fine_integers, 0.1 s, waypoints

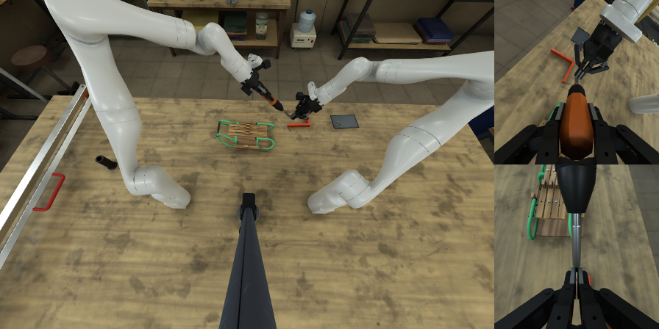R 480 -223 132, 0 56 -83, 100 0 0, 2. L 481 -71 252, -1 -69 -73, -84 -39 38, 33. Camera -101 2 803, 41 1 -91, 3 -100 0
48044,-22280,13191,-18889,-18834,-5738,190,48090,-7091,25227,21325,-11669,4500,3313

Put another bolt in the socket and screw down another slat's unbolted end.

48044,-22399,13024,-18852,-18759,-5747,1000,48086,-7057,25317,21308,-11777,4404,2315
